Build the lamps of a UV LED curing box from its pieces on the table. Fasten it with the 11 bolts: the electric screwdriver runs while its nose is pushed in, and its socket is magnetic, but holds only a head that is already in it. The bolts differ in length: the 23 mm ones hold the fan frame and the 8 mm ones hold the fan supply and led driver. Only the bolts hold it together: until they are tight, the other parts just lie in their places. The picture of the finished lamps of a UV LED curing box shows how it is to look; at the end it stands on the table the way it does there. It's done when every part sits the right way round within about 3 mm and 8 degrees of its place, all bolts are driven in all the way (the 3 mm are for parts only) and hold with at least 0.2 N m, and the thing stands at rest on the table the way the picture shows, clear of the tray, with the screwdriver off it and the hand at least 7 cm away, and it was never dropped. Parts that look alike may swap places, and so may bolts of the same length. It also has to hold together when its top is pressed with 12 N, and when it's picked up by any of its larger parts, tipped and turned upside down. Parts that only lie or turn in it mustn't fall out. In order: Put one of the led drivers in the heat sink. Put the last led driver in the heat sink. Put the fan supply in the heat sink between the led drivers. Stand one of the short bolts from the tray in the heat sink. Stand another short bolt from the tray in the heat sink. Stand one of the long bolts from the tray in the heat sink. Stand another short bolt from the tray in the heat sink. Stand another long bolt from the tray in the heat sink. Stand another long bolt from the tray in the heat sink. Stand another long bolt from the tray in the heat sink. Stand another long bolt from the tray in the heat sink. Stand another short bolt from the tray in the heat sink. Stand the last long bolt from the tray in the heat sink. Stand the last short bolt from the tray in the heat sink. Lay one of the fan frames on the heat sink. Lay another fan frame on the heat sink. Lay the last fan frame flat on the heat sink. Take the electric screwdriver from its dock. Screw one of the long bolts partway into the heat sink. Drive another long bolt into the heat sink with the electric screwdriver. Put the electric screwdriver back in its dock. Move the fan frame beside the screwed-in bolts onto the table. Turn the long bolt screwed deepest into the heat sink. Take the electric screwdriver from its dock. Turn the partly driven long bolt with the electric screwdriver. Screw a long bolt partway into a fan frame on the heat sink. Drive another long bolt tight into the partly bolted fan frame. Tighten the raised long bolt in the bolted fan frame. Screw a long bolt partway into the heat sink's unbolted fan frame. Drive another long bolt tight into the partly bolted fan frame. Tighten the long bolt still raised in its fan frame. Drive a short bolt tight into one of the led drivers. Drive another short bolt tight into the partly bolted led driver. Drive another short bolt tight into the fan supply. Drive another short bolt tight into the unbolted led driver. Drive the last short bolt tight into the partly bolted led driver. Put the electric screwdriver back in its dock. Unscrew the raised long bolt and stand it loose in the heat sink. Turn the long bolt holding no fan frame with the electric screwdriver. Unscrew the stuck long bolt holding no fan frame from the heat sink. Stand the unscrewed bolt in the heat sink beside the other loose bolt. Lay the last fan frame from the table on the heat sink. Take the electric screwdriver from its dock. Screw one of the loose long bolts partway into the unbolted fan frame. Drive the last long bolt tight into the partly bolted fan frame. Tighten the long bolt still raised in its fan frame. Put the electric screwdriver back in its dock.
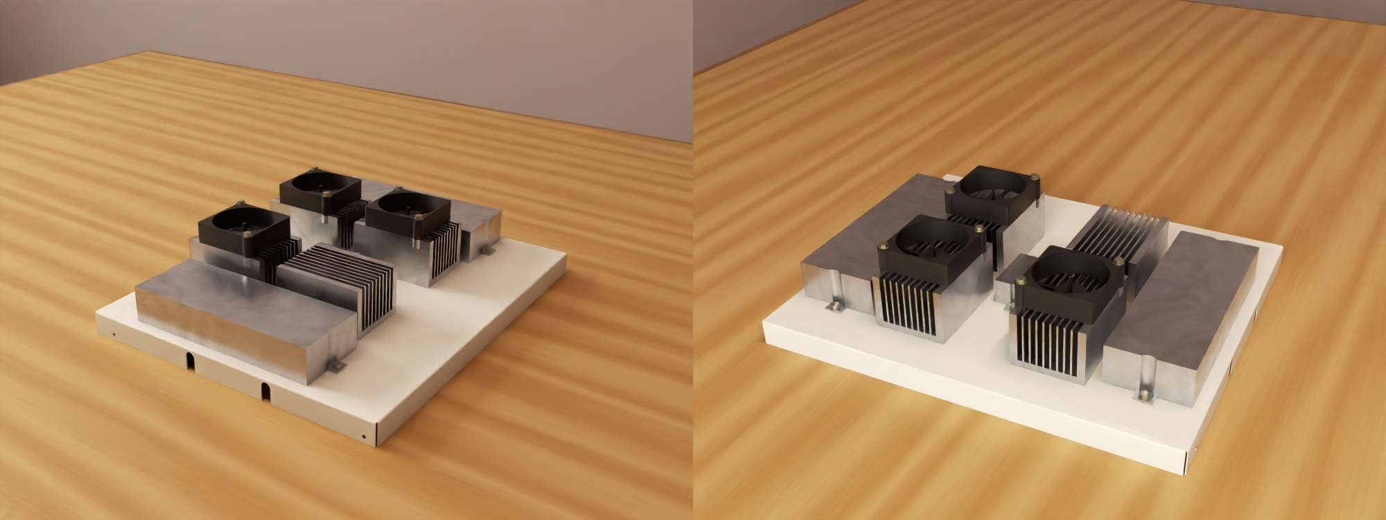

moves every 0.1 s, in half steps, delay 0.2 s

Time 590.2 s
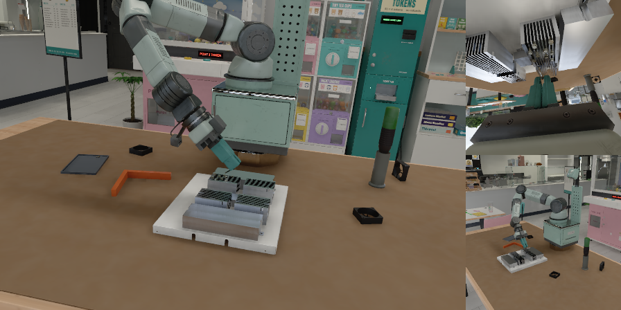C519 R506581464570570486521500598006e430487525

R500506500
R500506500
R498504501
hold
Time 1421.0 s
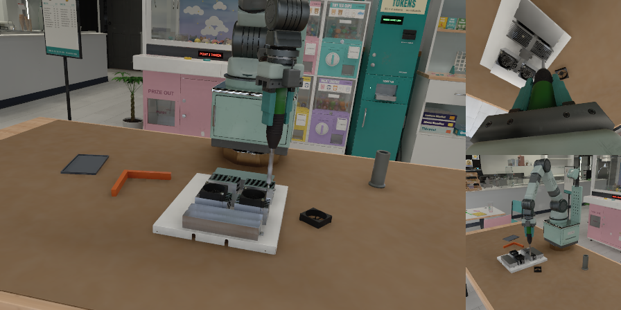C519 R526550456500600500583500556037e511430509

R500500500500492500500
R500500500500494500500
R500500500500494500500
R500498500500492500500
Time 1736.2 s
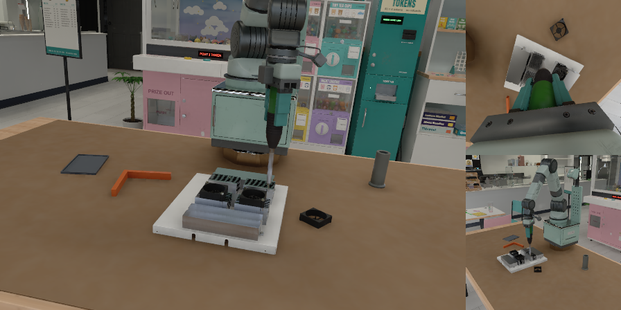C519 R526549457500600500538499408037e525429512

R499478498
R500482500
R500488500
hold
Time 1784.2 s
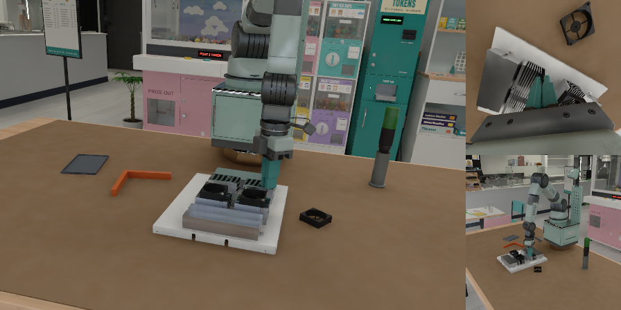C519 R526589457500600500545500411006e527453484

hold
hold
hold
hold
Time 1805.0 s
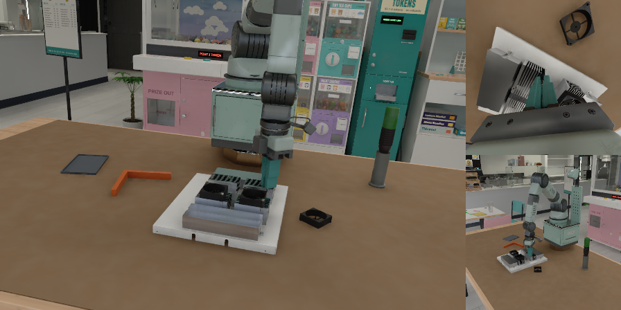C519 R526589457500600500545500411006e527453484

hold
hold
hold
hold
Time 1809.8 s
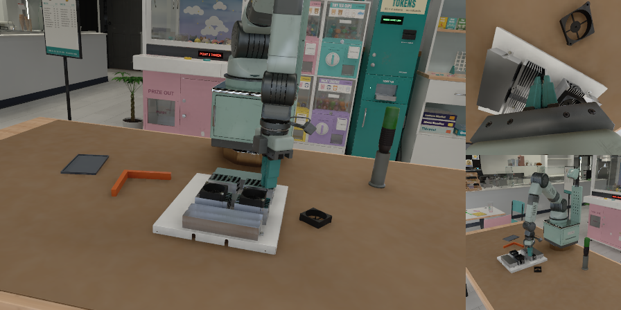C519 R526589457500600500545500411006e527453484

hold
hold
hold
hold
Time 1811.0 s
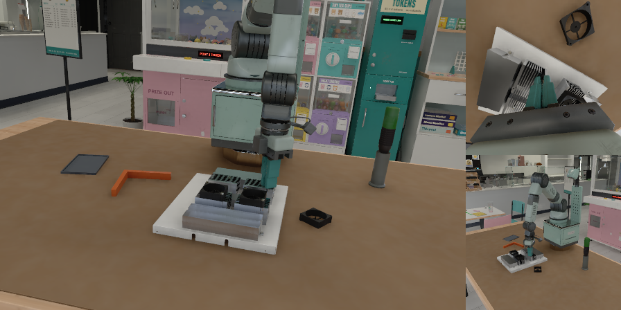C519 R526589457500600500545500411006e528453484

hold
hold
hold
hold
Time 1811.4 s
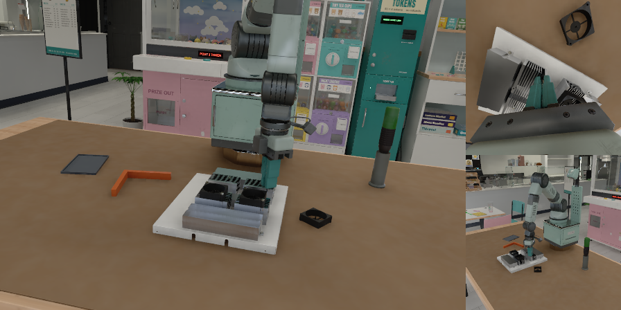C519 R526589457500600500545500411006e528453484

hold
hold
hold
hold
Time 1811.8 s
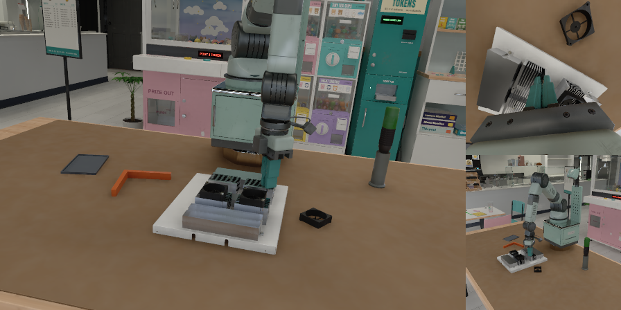C519 R526589457500600500545500411006e527453484

hold
hold
hold
hold
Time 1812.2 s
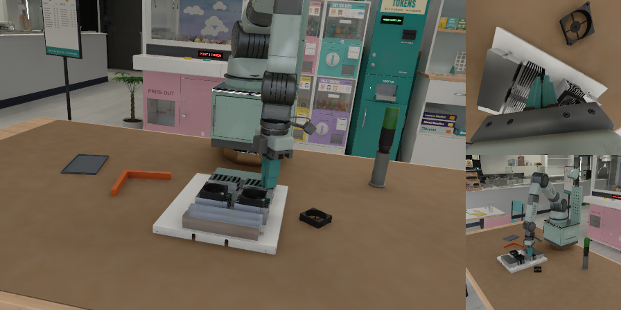C519 R526589457500600500545500411006e528453484

hold
hold
hold
hold
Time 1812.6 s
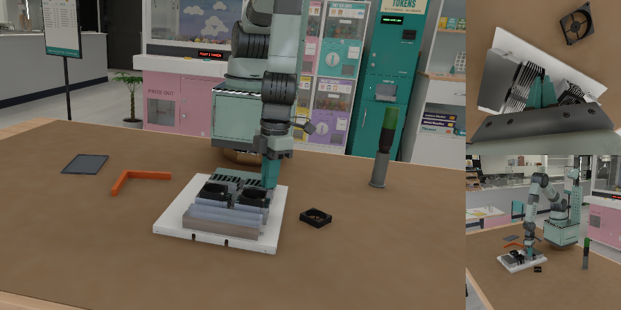C519 R526588457500600500545500411006e527453484

hold
hold
hold
hold
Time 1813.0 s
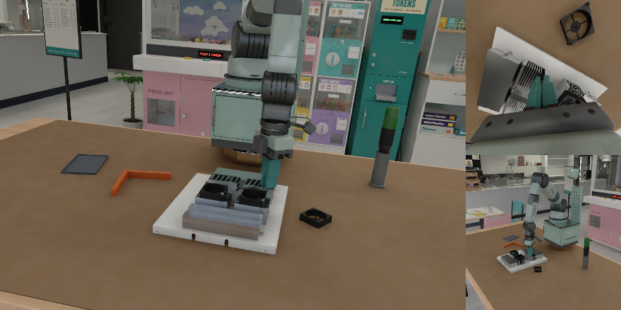C519 R526588457500600500545500411006e527453484

hold
hold
hold
hold
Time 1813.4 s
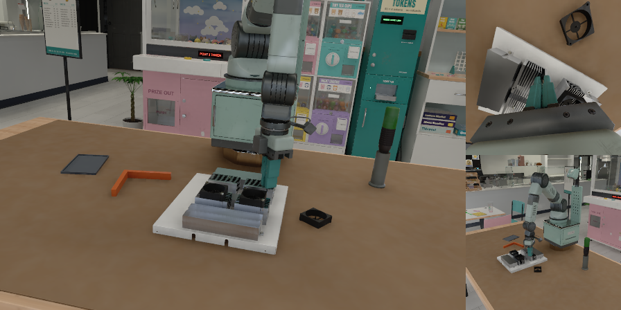C519 R526588457500600500545500411006e527453484

hold
hold
hold
hold
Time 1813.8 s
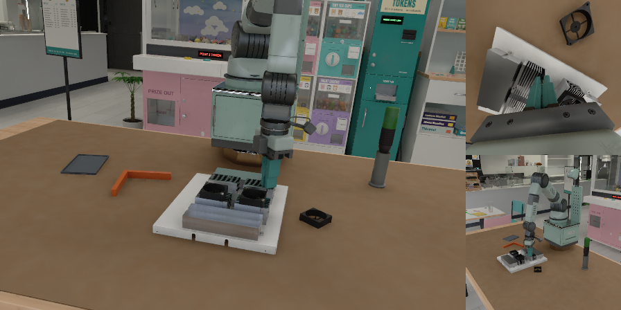C519 R526588457500600500545500411006e528453484

hold
hold
hold
hold
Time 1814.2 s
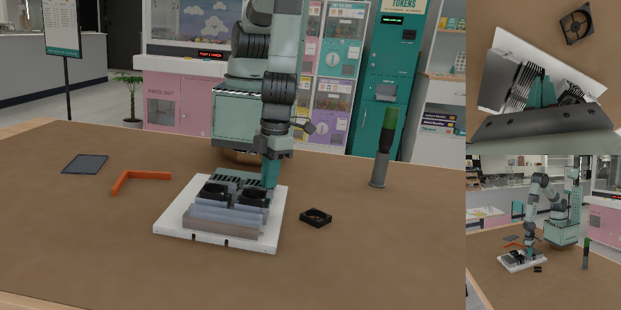C519 R526588457500600500545500411006e528453484

hold
hold
hold
hold
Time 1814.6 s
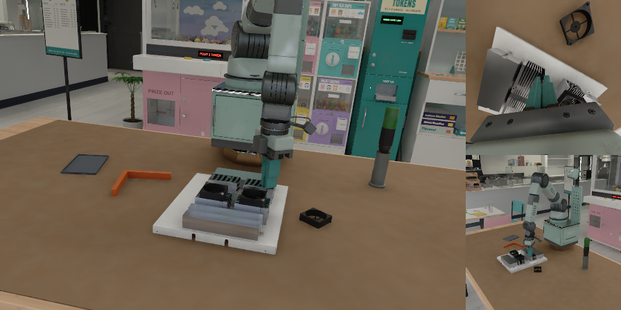C519 R526588457500600500545500411006e528453484

hold
hold
hold
R500498500
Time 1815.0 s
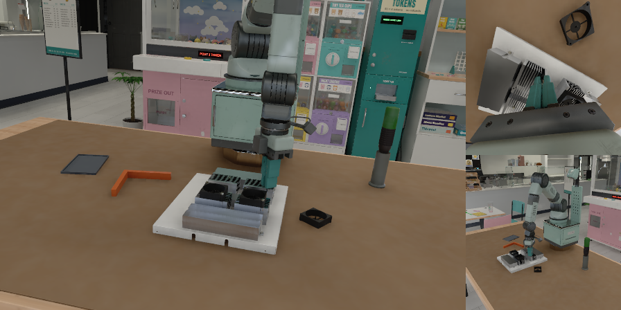C519 R526588457500600500545500411006e528453484

hold
hold
R500500500
hold
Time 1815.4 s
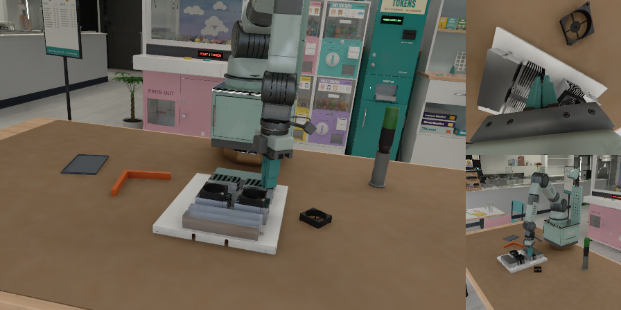C519 R526588457500600500545500411006e528453484

R500500500500500500515
R500500500500500500508
hold
hold
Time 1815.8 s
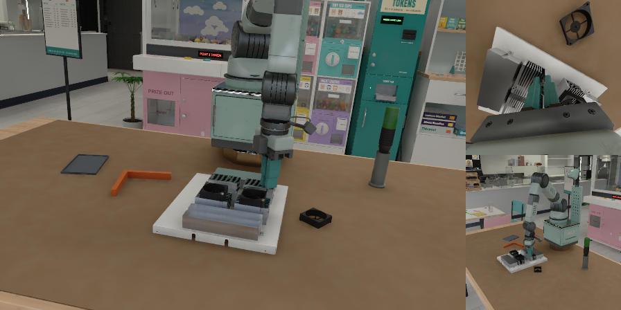C519 R526588457500600500545500411021e528453484

hold
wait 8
R500496500
R500484500
R500474500
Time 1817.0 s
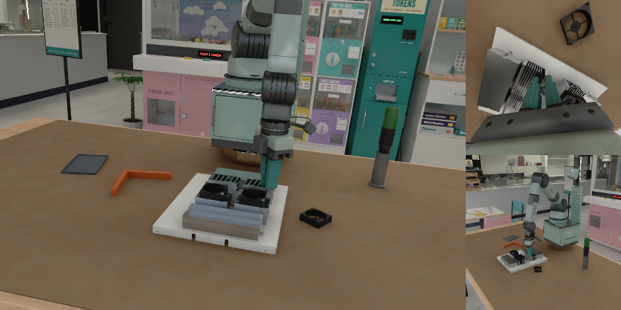C519 R526588457500600500545500411014e528453484

R498470501
R498468501
R500468500
R500468500
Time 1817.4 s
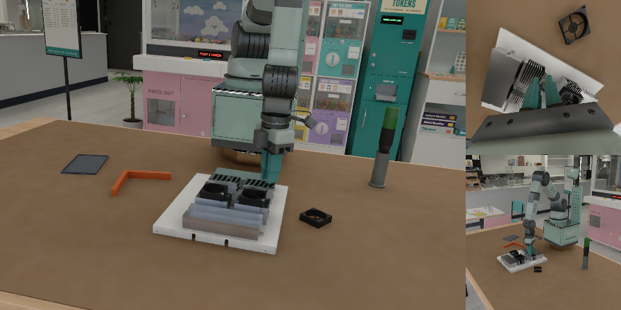C519 R526583457500600500545500411014e528448488

R500468500
R500470500
R500472500
R500478500
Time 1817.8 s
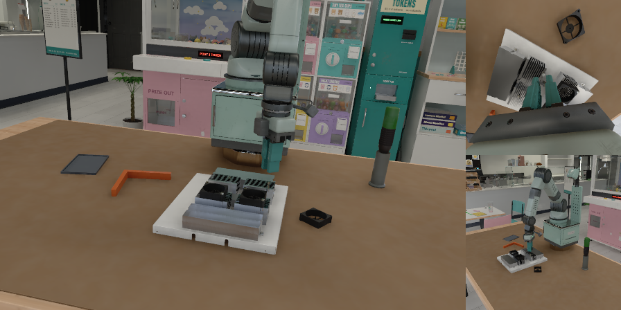C519 R526577457500600500545500411014e528444493

R500488500
hold
hold
hold
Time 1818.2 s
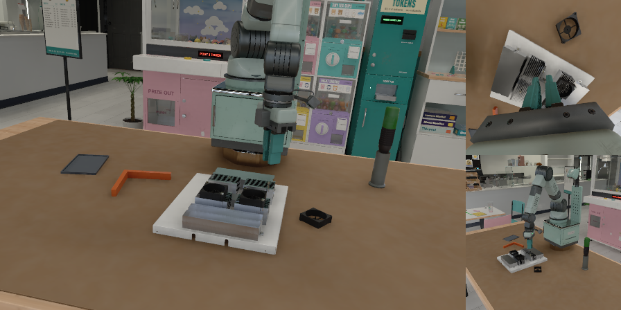C519 R526573457500600500545500411014e528442495

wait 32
R500500500500502500500
R500502500500510500500
R500504500500524500500
R500508500500540500500
R502512499500556500500
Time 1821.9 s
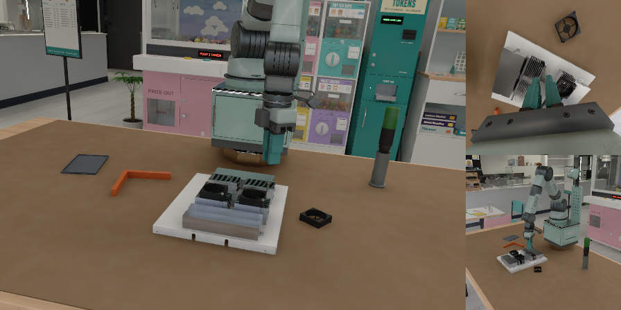C519 R526573457500600500538500408014e529442494

R502516499500572500500
R500518500500584500500
R498520501500592500500
R500522500500594500500
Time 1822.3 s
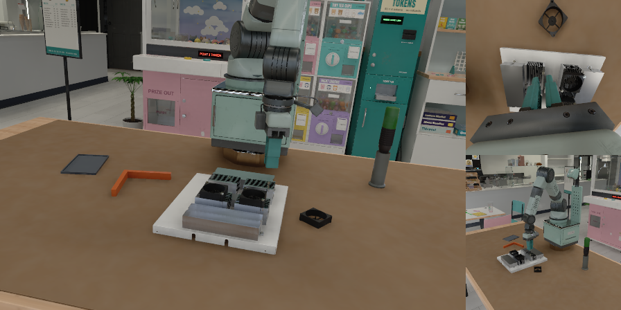C519 R526576457500600500490500400014e534445493

R500520500500586500500
R500516500500572500500
R500512500498554501500
R502510499498540501500
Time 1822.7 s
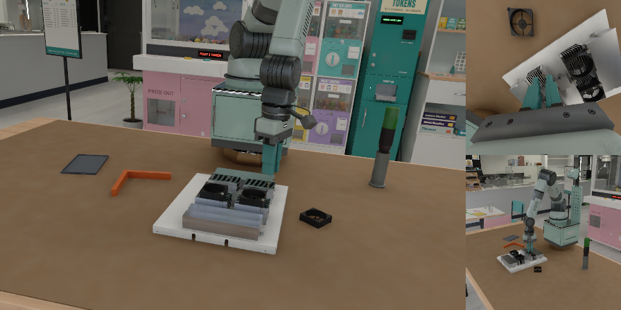C519 R526580457500600500435500424014e540449491

R499506498500524500500
hold
hold
hold
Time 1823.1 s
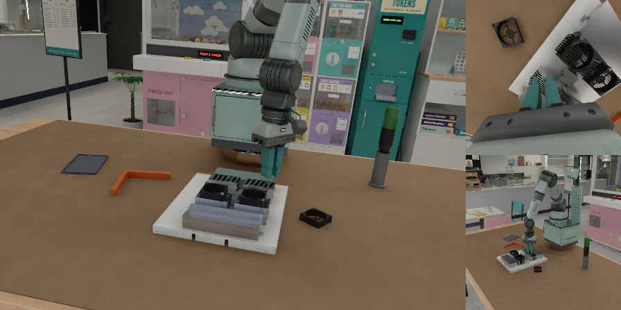C519 R526582456500600500421500438014e542451490

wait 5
R500496500500500500504
R500484500
R503478501
R503496501500500500497
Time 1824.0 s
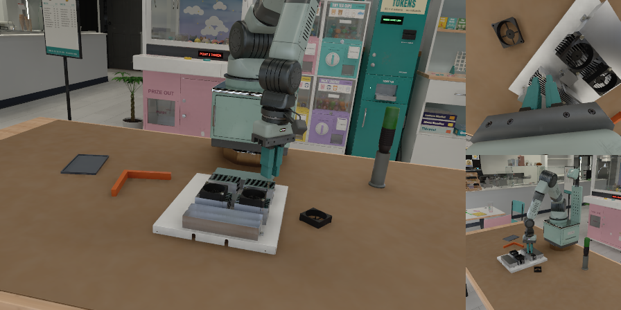C519 R526581456500600500422500438014e542450491

R502520499
R500522500
R498512501
R500506500
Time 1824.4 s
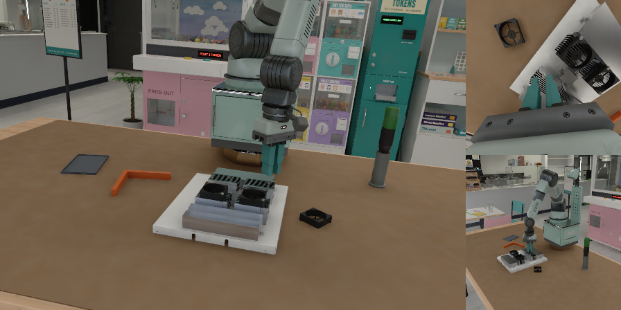C519 R527582456500600500422500438015e542451490

R500506500
R500506500
R500506500
hold
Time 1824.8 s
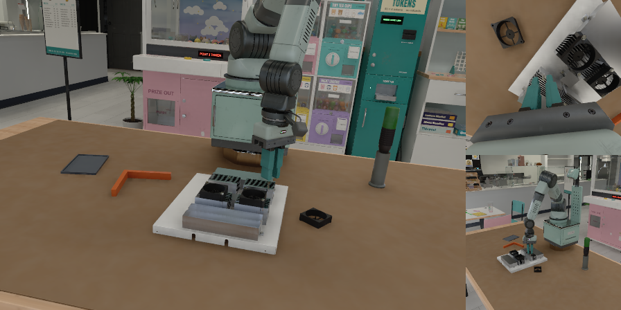C519 R526583456500600500422500438015e541451489

hold
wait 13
R500502500
R500506500
R499510498
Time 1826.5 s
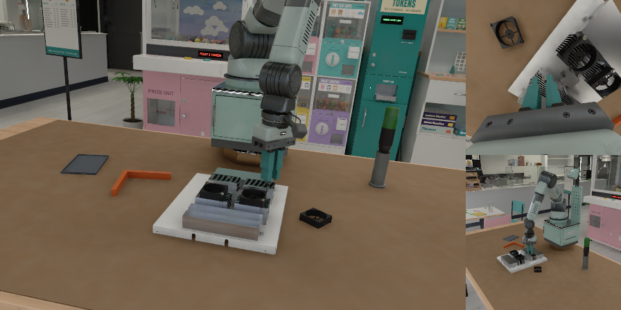C519 R526584456500600500422500438015e541452489

R497512499
R498514501
R500514500
R500512500
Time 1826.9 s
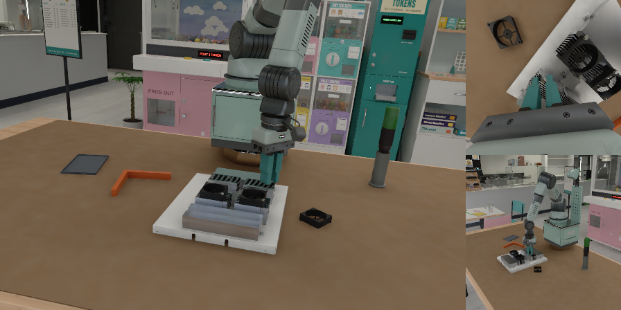C519 R526586456500600500422500438015e541453487

R500512500
R498510501
R500506500
hold
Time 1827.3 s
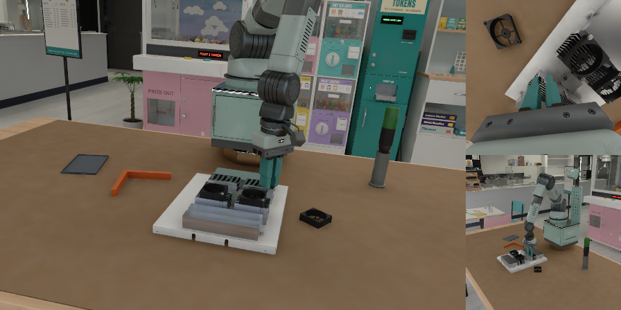C519 R526589456500600500422500438015e540455486

hold
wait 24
R500500500499500498485
hold
hold
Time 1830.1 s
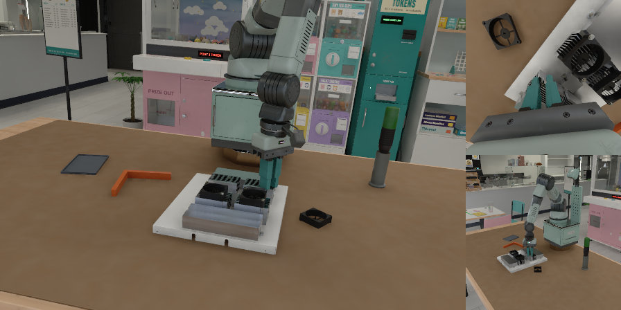C519 R526589456500600500422500438015e539455486

hold
hold
hold
hold
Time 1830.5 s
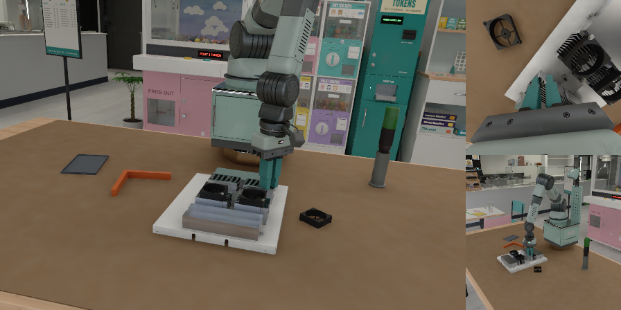C519 R526589456501600500422500438011e539455485

hold
hold
hold
hold
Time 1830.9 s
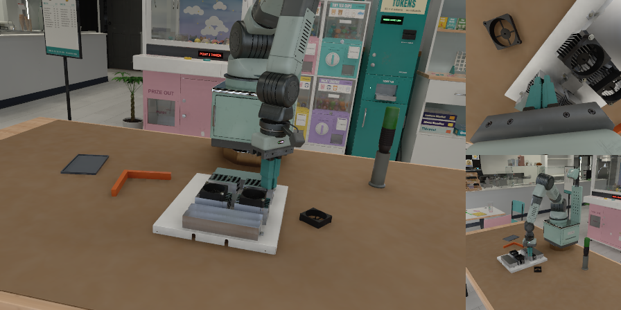C519 R526589456501600500422500438006e539455485

hold
hold
hold
hold
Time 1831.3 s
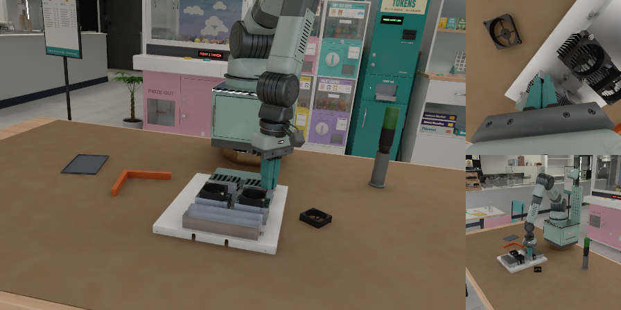C519 R526589456501600500422500438006e539455485

hold
hold
hold
hold
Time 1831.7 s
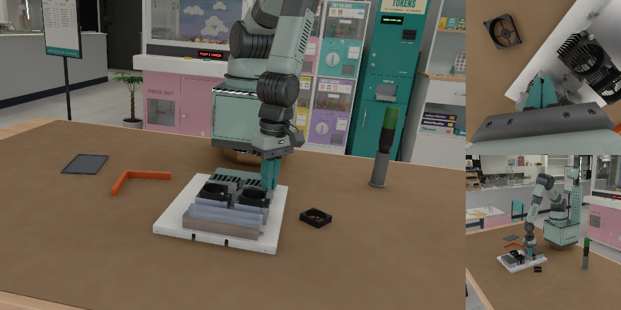C519 R526589456501600500422500438006e539455485

hold
hold
hold
R498500501500498500500
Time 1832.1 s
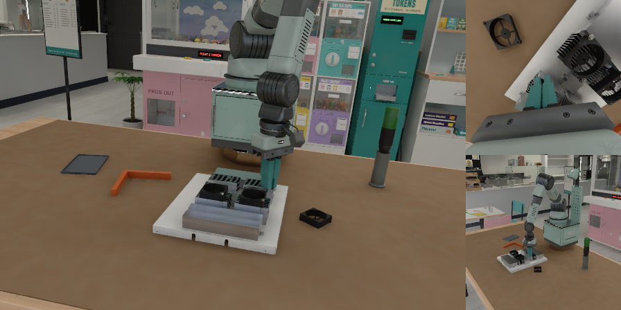C519 R526589456501600500422500438006e539455485

R498500501500496500500
R498500501500494500500
R498500501500494500500
R498500501500492500500
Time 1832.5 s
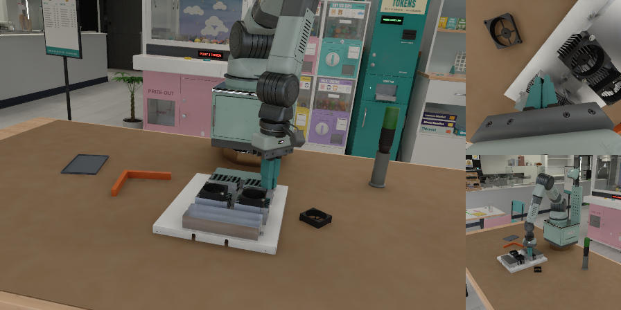C519 R526589456501600500423500436006e538455485

R498500501501492502500
R497500499501490502500
R497500499500490500500
R497500499500490500500
